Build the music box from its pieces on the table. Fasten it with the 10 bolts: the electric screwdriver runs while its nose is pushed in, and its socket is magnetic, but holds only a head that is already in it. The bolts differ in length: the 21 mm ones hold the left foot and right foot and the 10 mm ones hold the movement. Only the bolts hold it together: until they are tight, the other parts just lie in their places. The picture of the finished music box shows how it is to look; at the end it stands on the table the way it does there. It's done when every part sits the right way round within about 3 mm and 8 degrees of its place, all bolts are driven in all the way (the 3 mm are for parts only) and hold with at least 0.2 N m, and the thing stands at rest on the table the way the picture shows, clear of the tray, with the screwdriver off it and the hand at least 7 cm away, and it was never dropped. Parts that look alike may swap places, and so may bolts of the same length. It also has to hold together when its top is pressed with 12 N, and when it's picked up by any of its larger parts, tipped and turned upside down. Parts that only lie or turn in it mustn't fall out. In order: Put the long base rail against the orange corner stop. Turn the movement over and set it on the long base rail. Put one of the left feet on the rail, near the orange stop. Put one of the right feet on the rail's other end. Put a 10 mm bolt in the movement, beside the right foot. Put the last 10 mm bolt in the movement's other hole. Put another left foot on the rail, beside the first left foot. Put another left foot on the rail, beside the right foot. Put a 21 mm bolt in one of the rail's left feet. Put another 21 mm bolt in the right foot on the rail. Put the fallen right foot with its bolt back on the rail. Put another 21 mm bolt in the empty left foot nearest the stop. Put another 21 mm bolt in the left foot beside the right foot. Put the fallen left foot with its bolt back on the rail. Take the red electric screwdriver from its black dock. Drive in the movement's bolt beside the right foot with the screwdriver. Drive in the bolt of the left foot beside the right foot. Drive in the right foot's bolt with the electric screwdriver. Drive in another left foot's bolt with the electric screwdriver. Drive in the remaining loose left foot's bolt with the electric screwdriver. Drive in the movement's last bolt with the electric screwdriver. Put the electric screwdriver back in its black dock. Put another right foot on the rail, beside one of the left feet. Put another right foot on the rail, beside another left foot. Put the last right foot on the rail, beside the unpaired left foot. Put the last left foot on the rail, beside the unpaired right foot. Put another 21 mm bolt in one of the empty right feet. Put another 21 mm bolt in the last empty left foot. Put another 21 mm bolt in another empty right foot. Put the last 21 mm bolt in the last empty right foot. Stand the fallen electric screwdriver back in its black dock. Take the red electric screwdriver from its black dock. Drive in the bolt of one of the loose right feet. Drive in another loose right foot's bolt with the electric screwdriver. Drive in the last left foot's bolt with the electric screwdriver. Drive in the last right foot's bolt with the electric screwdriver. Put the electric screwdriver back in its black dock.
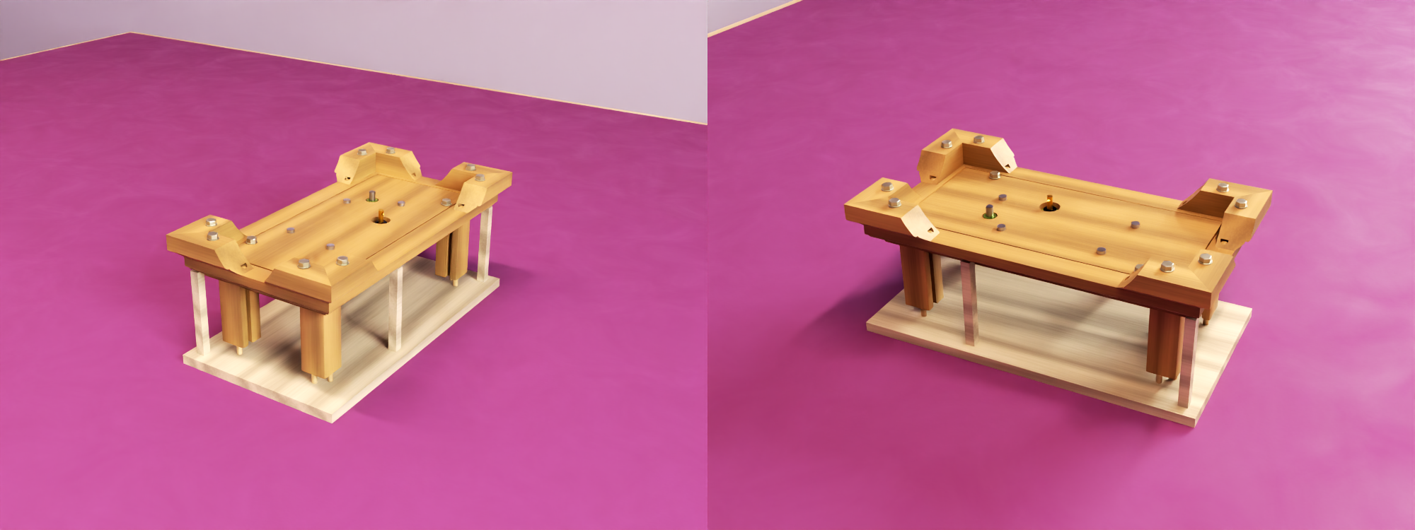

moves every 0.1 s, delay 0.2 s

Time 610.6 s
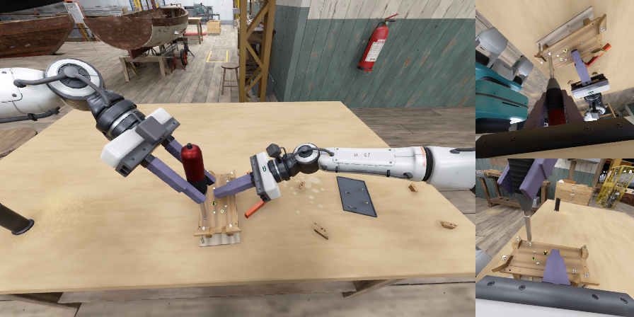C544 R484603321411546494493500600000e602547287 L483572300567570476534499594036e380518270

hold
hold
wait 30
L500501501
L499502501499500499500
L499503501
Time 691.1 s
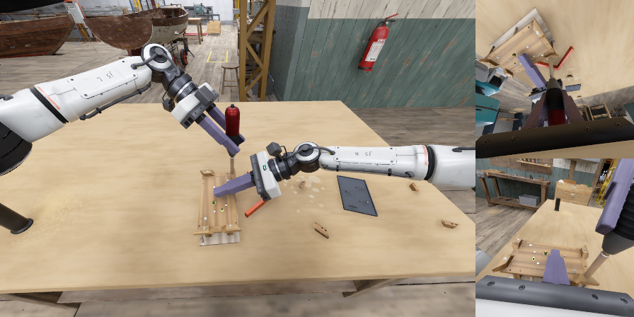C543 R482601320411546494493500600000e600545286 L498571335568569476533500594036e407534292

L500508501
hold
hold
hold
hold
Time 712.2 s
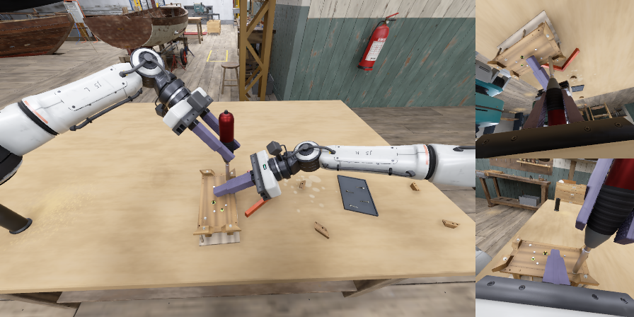C543 R481600319411546493493500600000e600544286 L494570330567570476533500594036e402537289

L490482499500498500500
L480485497500495500500
L467491495500492499500
L458495494500490499500
L452498493499490500500
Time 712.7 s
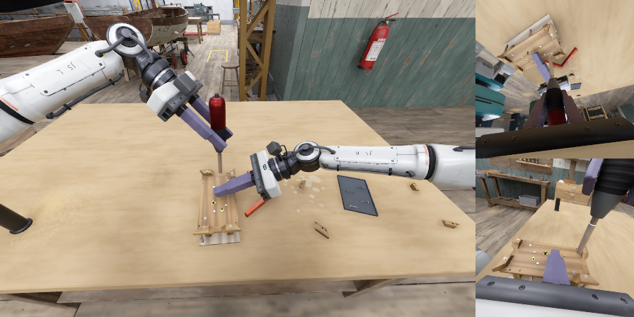C543 R481601319411546493493500600000e600544286 L486562329569570482526500597036e394534285

L450498493499489500500
L449498493499489500500
L449497493500489500500
L450498493500489500500
L450498493499489500500
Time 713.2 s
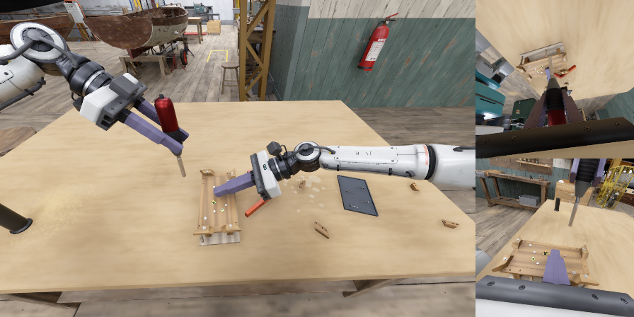C543 R482601319411546493493500600000e600544286 L459561326572570497504500600036e373535266

L449498493499489500500
L449497493500489501500
L449498493500488501500
L450498492500488500500
L449498492499489500500
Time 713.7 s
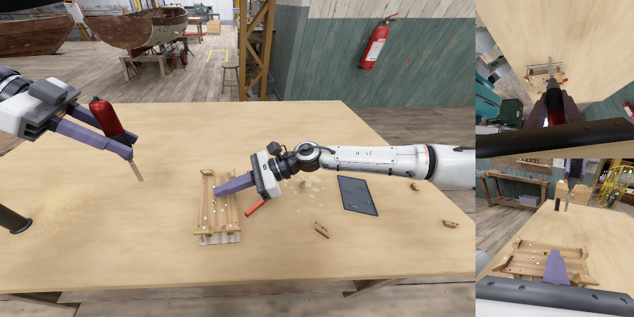C543 R482601319411546493493500600000e600544286 L431560322570570513482500598036e362536245

L449498493499489500500
L449498494500489500500
L449499493500488501500
L449499493500488501500
L449498493500488500500
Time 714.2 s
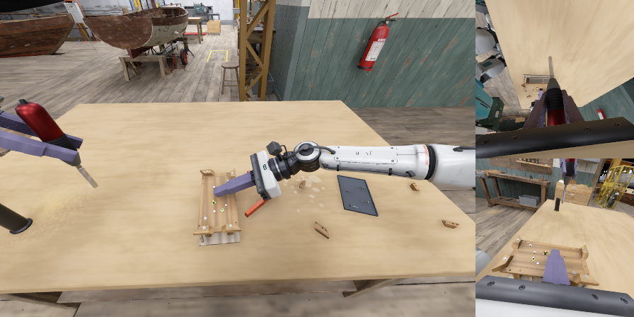C543 R482601319411546493493500600000e600544286 L403559318566570528461500592036e358535227

L449498493500489500500
L449498493500489500500
L449498493499488500500
L449497493499488501500
L448498493500488501500
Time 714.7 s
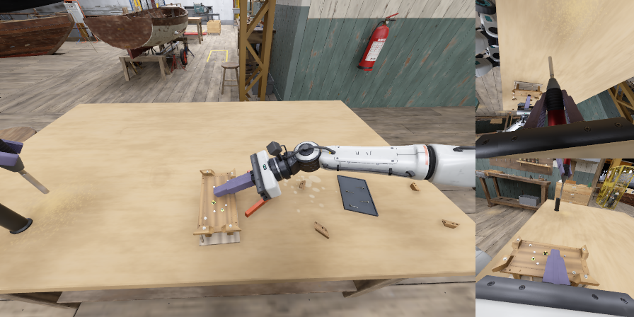C543 R482601319411546493493500600000e600544286 L375558314559570542442501581036e358534218

L448498493500488500500
L450499493500489500500
L455501493500490501500
L467505495500492501500
L479510497500495501500
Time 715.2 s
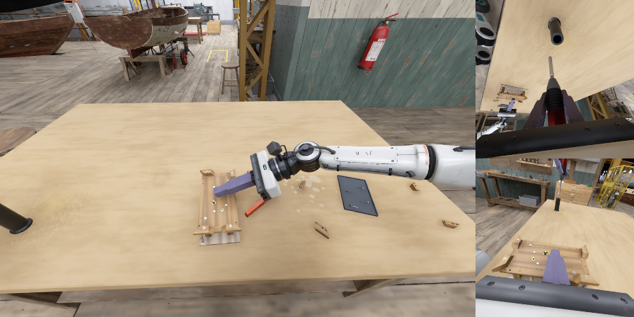C543 R482601319411546493493500600000e600544286 L347558310548570553426500567036e358534217

L490510499
L496508500500499500500
L500504501
hold
hold
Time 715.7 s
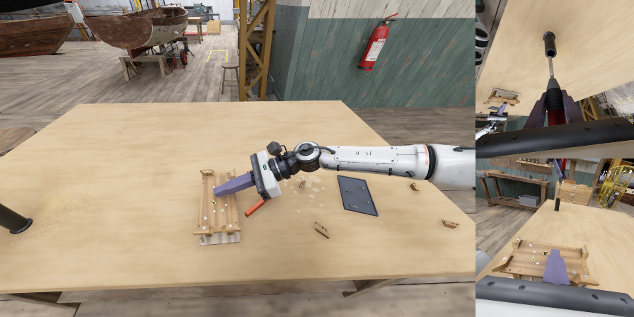C543 R482601319411546493493500600000e600544286 L341563309545570555423500563036e358534216

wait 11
L499500500
L498500500
L497501500
L497503500
L497507501
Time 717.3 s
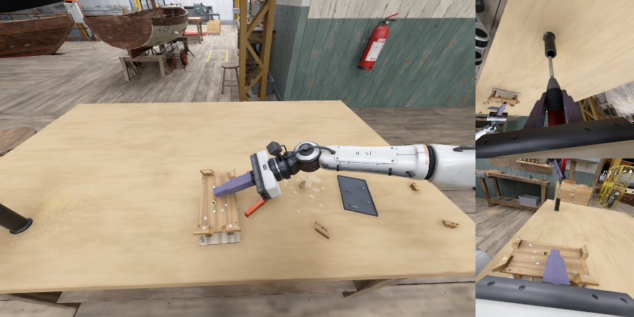C543 R482601319411546493493500600000e600544286 L341563309545570555423500563036e358534217

L498510501
L498514500
L499519500
L500523500
L500526500
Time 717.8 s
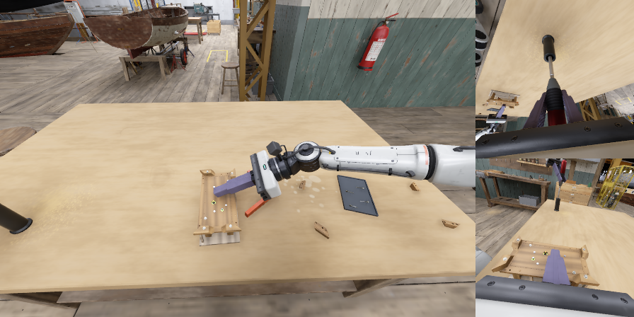C543 R482601319411546493493500600000e600544286 L340569309546570555423500564036e358534216

L500527500
L500527500
L500523500
L500519500
L500514500
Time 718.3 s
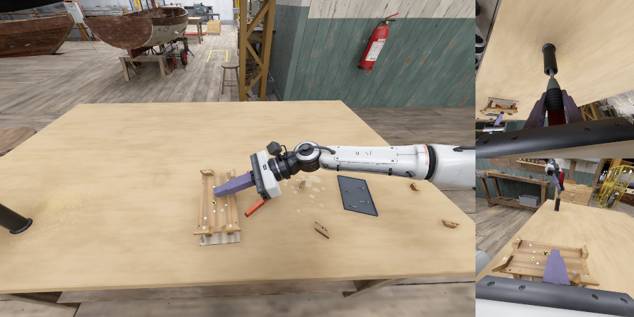C543 R482601319411546493493500600000e600544286 L340584310546570555423500564036e358534215

L500509500
L500505500
L499504500
hold
hold
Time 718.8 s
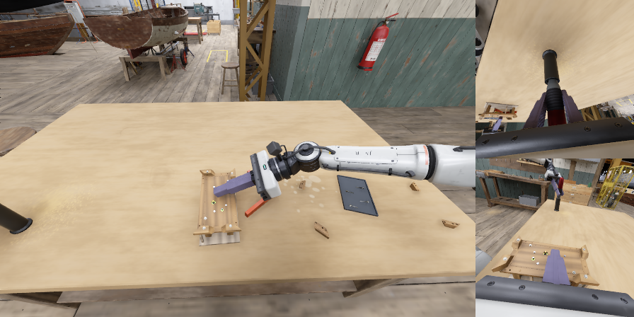C543 R482601319411546494493500600000e600544286 L340590310546570555423500564036e358535216

L498502500499500501528
hold
L498502500
hold
hold
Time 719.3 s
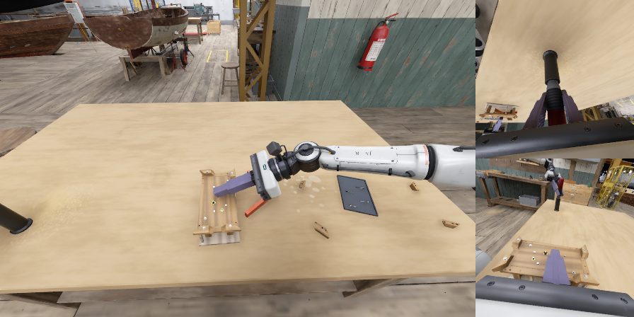C543 R481601319411546494493500600000e600544286 L340590310546570555423501564036e358535216

hold
hold
hold
hold
hold
hold
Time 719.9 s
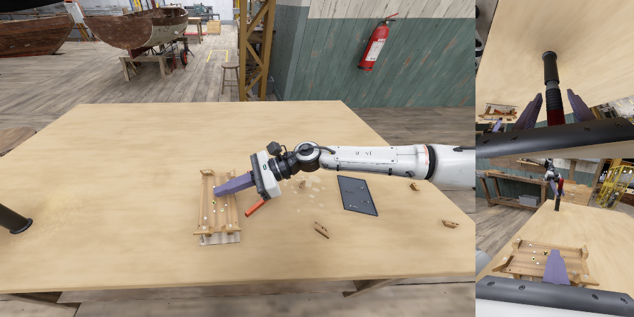C543 R481601319411546494493500600000e600544286 L340590310545570555423500564064e358535216

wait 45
R501505499 L500500500
R501503499 L498497498
R502499500 L495493494
R504491500 L491487489
R508481501 L490482485
R515475502501499498500 L494479483500501501500
R521476503503498497540 L504480484500503502500
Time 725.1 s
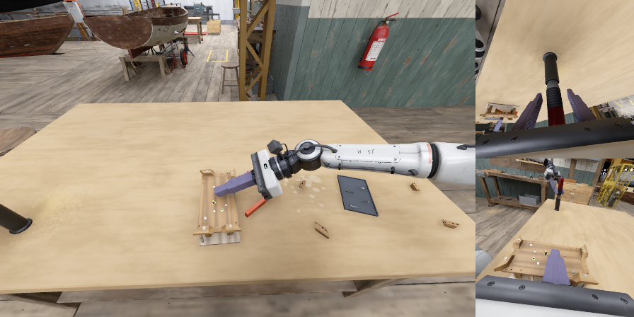C543 R483598319412547493492500600000e602541285 L337586306545570555423500564064e358534214

R525485505505497494540 L521486490499505503500
R527496507508495491540 L535493495499507504500e504496478
R528504509510494489540 L546498498499509505500
R529509509510493488540e501482497 L553501500499510505500
R530511510510492487540 L554503501498511505500
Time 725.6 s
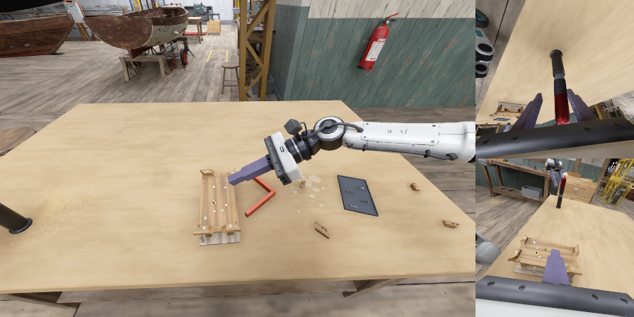C543 R495590322418557494486491599000e607531281 L346578300545573551428496570064e360531204

R529512510510491487529 L552503501498511506500
R529512510510491487500 L551503501499511505500
R530511510509491487500 L551502501499512505500
R530511510509490487500 L551502501498513505500e497504509
R530511510509490487500 L552502501498513505500
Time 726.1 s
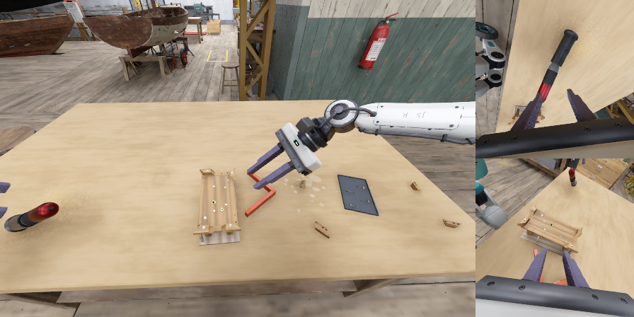C543 R512595327435576494467479592042e607524280 L375579300546580539444491583064e361528200

R530510509508490487500 L552502501499514505500
R531510509507490486500 L551503499498515505500
R531510510506489486500e494490503 L550503499498516505500
R531509510506489487500 L549503500498516505500
R531509510506489487500 L548502500498517504500
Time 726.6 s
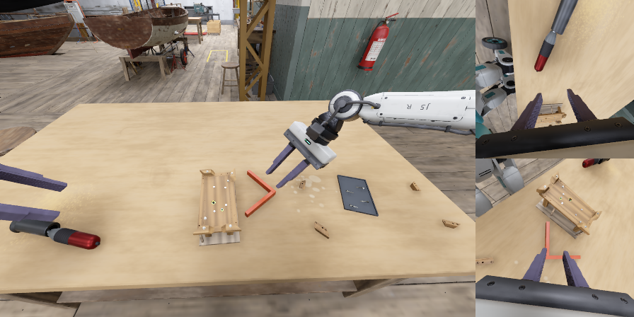C543 R528601332456590496445477580042e605520281 L403581300545586524469489595064e358532212

R531509510505488486500 L545502498497518504500
R531509510504488486500 L540502499497518503500
R530509510504488487500 L536501499498518503500
R530509510503488487500 L532500499498518502500
R529509509503489487500 L528500498497518502500
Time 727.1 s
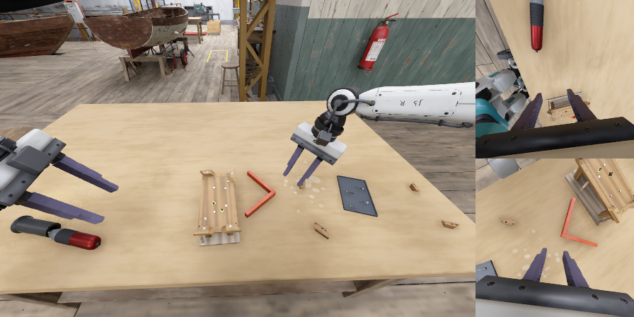C543 R545607337481598497424487563042e602519282 L427583299543590506503493600064e360539235

R522512507502491490500e496505504 L523501498497518501500e512504535
R515512505501494493500 L520501498497518500500
R509511502500497496500 L516500498497517500500
R503508501501499498500 L511500498498515500500
L506500498499510500500
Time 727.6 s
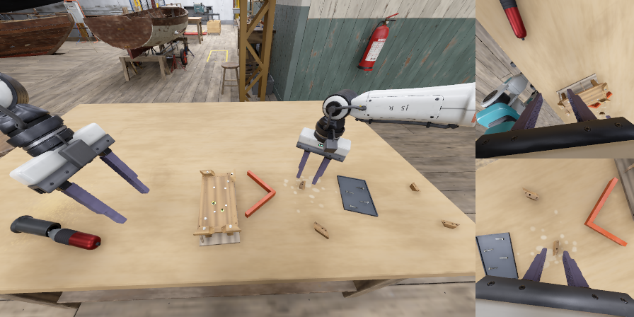C543 R557612341499600499413500549042e600520284 L441583298539591486537498593064e367542255

R500501499500500500500 L503500498499506500500
hold
L501500500
R500500500
hold
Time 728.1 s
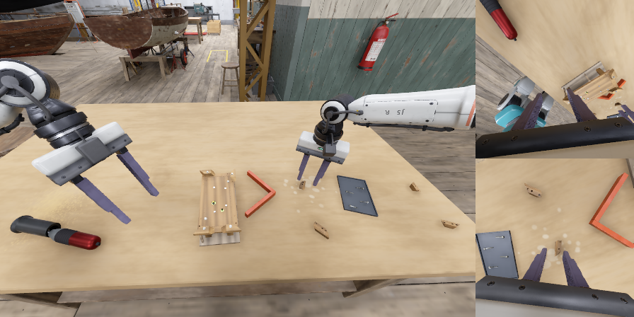C543 R558614341500600499413500549042e600521285 L443583297536591479549500587064e369543259

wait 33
R500500501500499500490
R498501502500497500500
R496504503500494500500
R496508503500492500500
R496511503500492500500
R498511502
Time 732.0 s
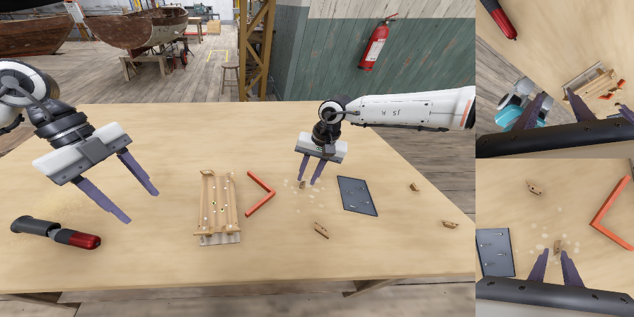C543 R557616342500600499409500542032e598522286 L443583297536591479549500587064e369543259

R499511501
R500508501
R500504500
hold
R500501500
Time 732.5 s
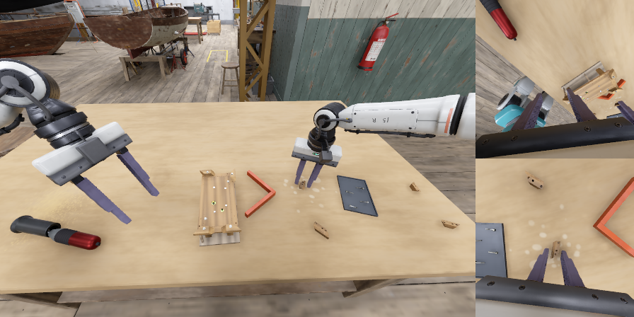C543 R556620343500600499408500538032e597525287 L443583297536591479549500587064e369543259

R500500500500500500479
R500500500
hold
hold
hold
hold
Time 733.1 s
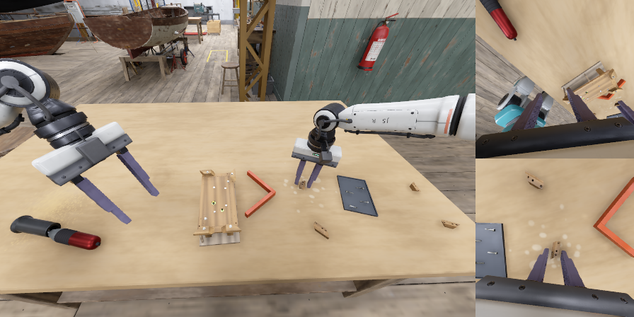C543 R556620343500600499408500538026e597525287 L443583297536591479549500587064e369543259

hold
R500500500500500500494
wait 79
L500500500500501500464
R500498500 L501499501500501498500
R500495500 L503498502501501496500
R499489499 L505496503502502493500
R497484499500500501500 L508493505504503489500
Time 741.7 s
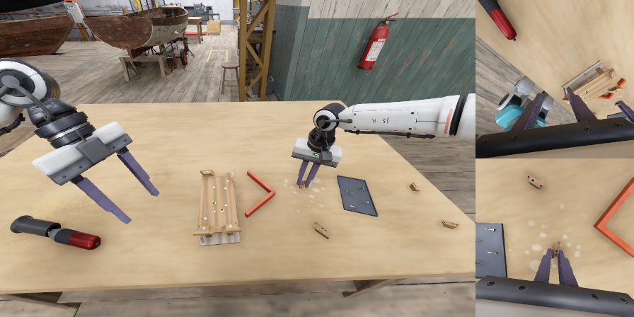C543 R556620343500600499408500538017e597524287 L444583298538590479550499587064e369543258

R491480498500500505500 L510491506505504486500
R485479495499500509500 L512491507505504484500
R478479493499499513500 L513490507506504484500
R472479492499499516500 L512490507507504484500
R468478491499500518500 L512490507507504484500
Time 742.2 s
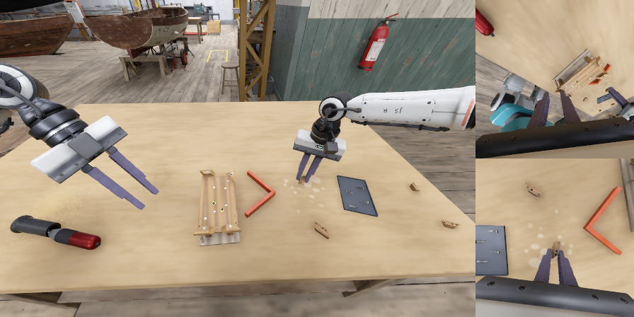C543 R551610341490600499408492538017e601522284 L449579301557580482553480582028e367546254

R468478491499500518500 L512490508507504484500
R469479491499500518500e510505492 L512489508508503484500
R468479491498500519500 L511489507508502484500e497505491
R467478491499499519500 L511489507508502484500
R468478491499499518500 L511488507509502484500
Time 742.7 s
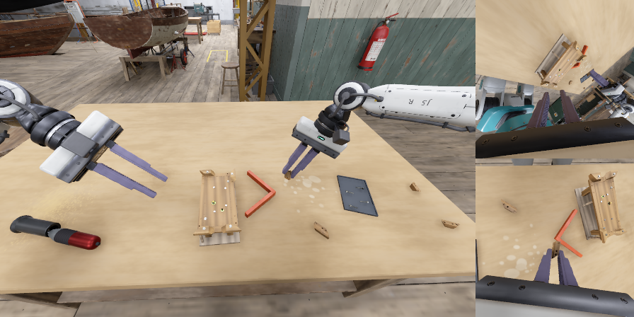C543 R534598336459591498415463538017e607524279 L455573304578562488549453574028e365549250

R469479491499500518500 L510489507509501484500
R469477491499500519500 L510489508509500485500
R469477491499500519500 L510489507509500485500
R470477492499500519500 L510488507510500485500
R470477492499500519500 L510488508510499485500
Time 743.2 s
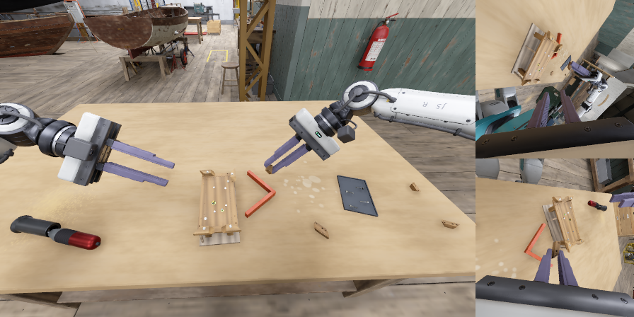C543 R517586332430571496433436538017e611531276 L461567308592538494533430563028e365553246

R471476491499500518500 L510488508510499485500
R471476491499500518500 L509489508510499485500
R471476491499500519500e499516501 L509489507510498485500
R471476492499500519500 L510489507509497487500e505515500
R472475491499500518500 L512490506508497489500
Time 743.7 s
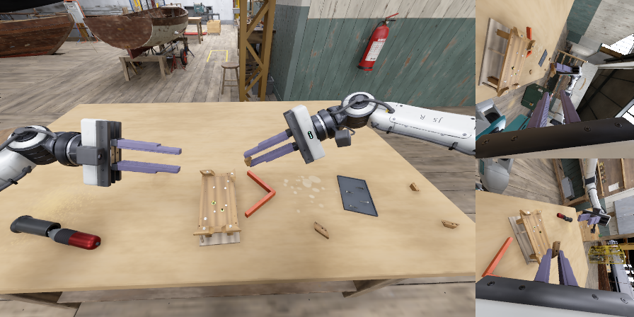C543 R501573327410544495458418539017e612539276 L466560313599511500509413548028e367562246

R473475491500500518500 L515492505506498492500
R475479492500500517500 L517496503503499495500
R480482494499500513500 L515497502
R487487496499500509500 L511499500
R493493497500500505500 L506500500
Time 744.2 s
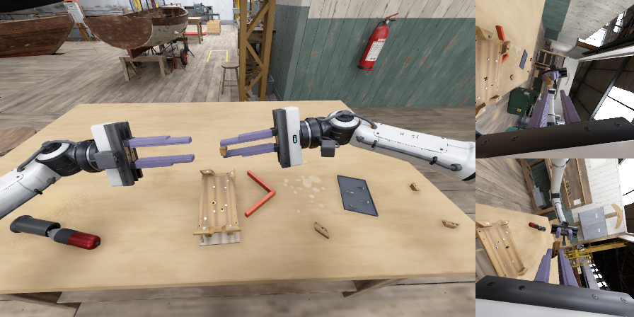C543 R486561323401513495487409540017e609550278 L474556315600495504494408538028e371567248

hold
hold
L500500500
R500500500
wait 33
L501500500
L502500500
L504500500
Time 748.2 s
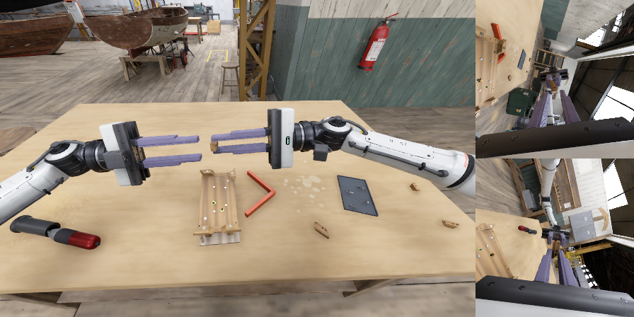C543 R483558322400506495492409540017e608552278 L476556315600495504494408538028e371568249

L507499500500499500500
L510499500
L512499500500499500500
L512499501
L510500502
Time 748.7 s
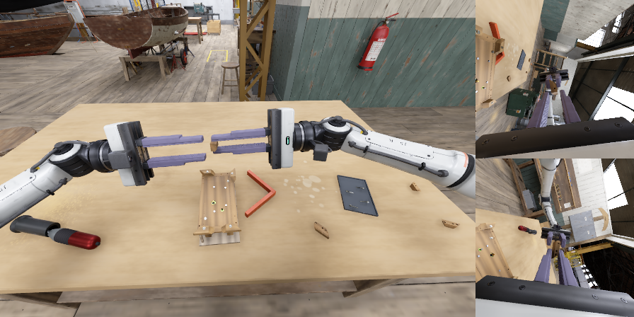C543 R483558322400506495492409540017e608552278 L480556315600495505493408539028e372569250

L508500501
L505500500
hold
hold
L500500500500500500482
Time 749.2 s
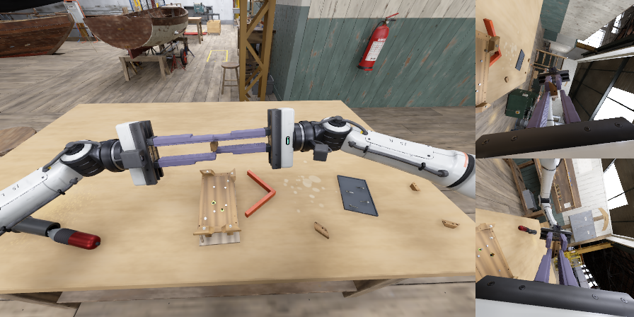C543 R483558322400506495492409540017e608552278 L485556316600495505493408538028e374569252

hold
hold
hold
hold
hold
L500500500500500500494
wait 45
R500500500500500501515
R500500500500500501513
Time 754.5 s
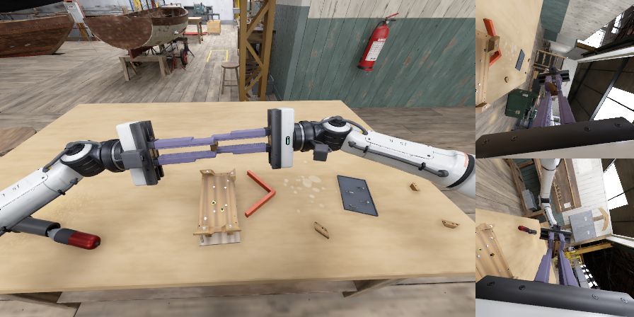C543 R483558322400506495492409540017e608552278 L485556316600495505493408538016e374569252

R500500500500500500500
L500499500
hold
hold
hold
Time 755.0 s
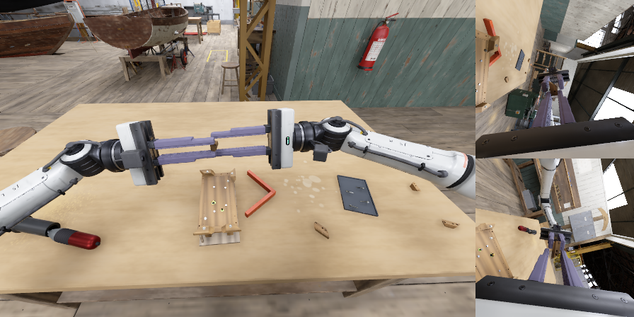C543 R483558322400506495492409540030e608552278 L485556316600495505493408539016e374569252

R502499500
R507499500
R514499500
R521499501501500500513
R526501500502499498500
R529506499503499495500 L500501500
R527511497507499492500 L499503501500500502500
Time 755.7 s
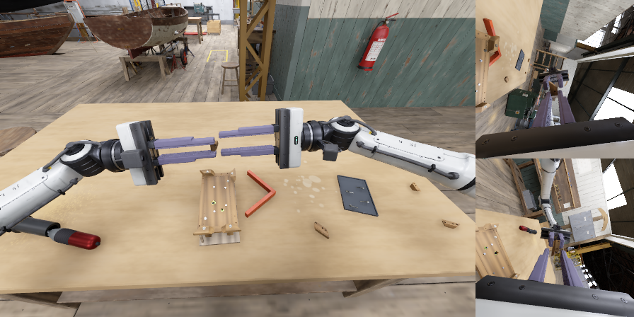C543 R491558322400507495492408539030e613551273 L485556316600495505493408539016e374569252

R523515495509498489500 L499505502501500506500
R520517494511498487500 L498509503502500511500
R518519493511497487500 L498514504502500514500
R517519493511496486500e507485493 L497516505503500516500
R518519494511496486500 L496517506503501518500
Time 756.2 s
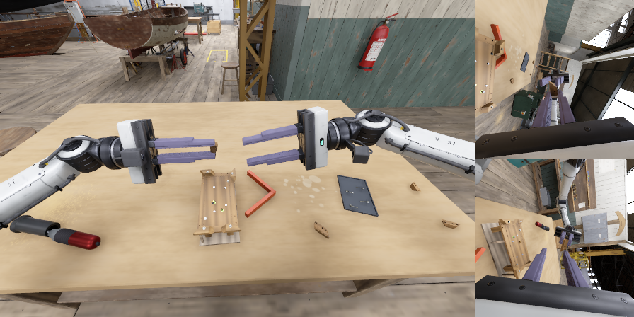C543 R504565319403526495474407524043e619545267 L484559317600506505504407537016e372564254

R518519494511496486500 L495517505503501518500
R519519494511495486500 L495517505503501518500
R519518493511494486500 L495517506503501518500
R519519493510494486500 L495517506502501518500
R519519493509493486500 L495516505502502518500
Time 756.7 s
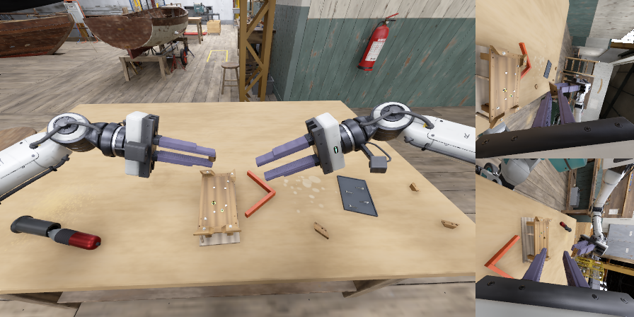C543 R514575316414551495449414502043e622540263 L482568319593538505534411531016e372555260

R519518494509493486500 L495516505502502518500
R520517494509493486500 L494516506502502519500
R520518494509492485500 L494516506502503518500
R520518494508491485500e500491500 L494516505502503518500
R519517493507491486500 L493516505502503518500
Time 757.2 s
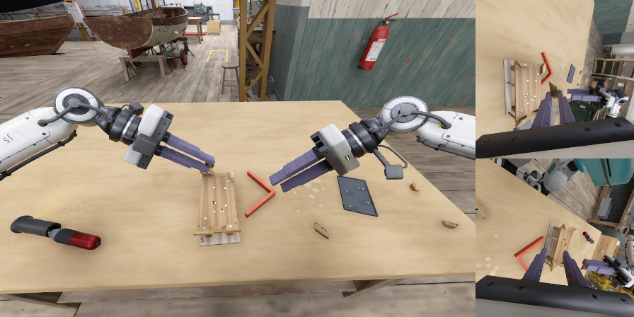C543 R524585312431572496429432480043e623537261 L479577323575566504564427525016e377548269

R520517493507491486500 L493515506502503518500
R521518493507491486500 L493515506501504518500
R520516494506490486500 L492514505501504518500
R520516493505490485500 L492514505501504518500
R520517493505490485500 L492513505501504518500
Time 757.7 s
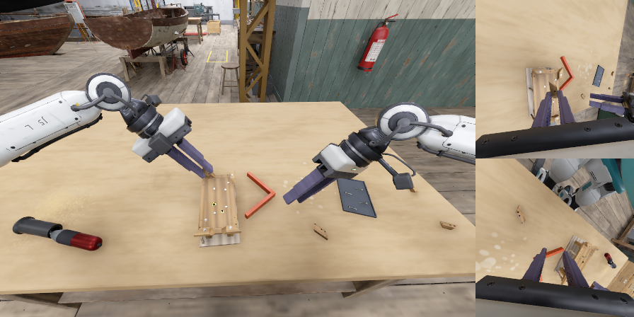C544 R538598310453588498419457460043e625537262 L477589328549587502586452518016e388544281

R520517494504490486500 L493513506501503518500
R521516494503489486500 L493513506500503518500
R521516493503489486500e496496506 L492513505500504517500
R520516493503489486500 L492513504500504515500
R519516494502490486500 L494513503500503513500
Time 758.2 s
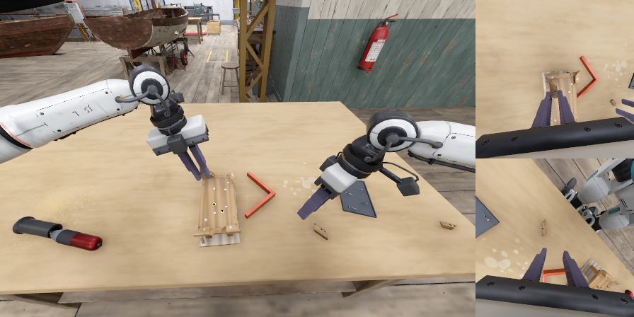C544 R548607307479598498421482441043e624536265 L473596331517599500598483511016e401538290

R516517496501492489500 L496514503500502509500
R511515497501494492500 L498513502500501505500
R506512498501497495500 L498510500
R502508499 L499506500
R500505499 L500503500
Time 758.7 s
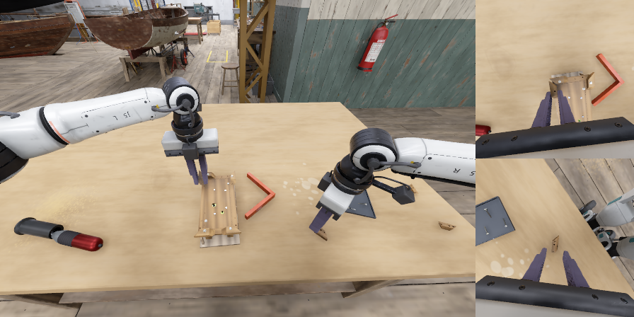C544 R556616304500600500429499429043e622538268 L471604332499600500600501506016e407539293

hold
R500500500
hold
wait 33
R501500499500499500490
R505502496500498500500 L500501501500501500500
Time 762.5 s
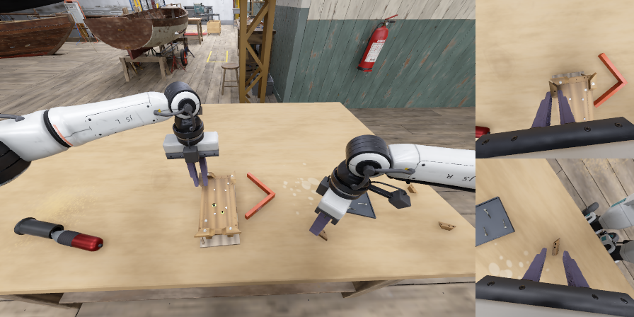C544 R557618304500600500429500429043e622539268 L471605333499600500600501506016e407539293

R508504492500497500500 L501501502
R510508490500497500500 L501501502
R509511490500497500500 L501502502
R505511495 L500502502
R501510498 L500502501
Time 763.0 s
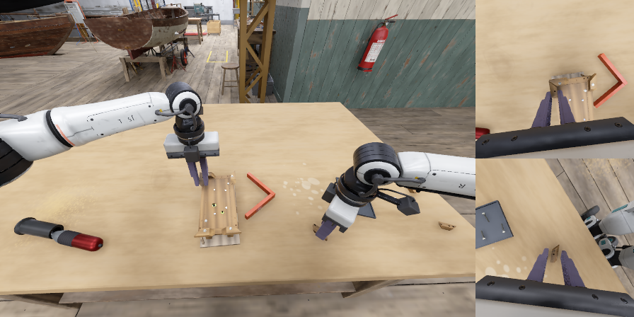C544 R561621300500600500433500426033e625540263 L471606333499600500600501506016e408540293

R500507500 L499502500
R500504500
R500502500 L500501500
L502500500
L501500500
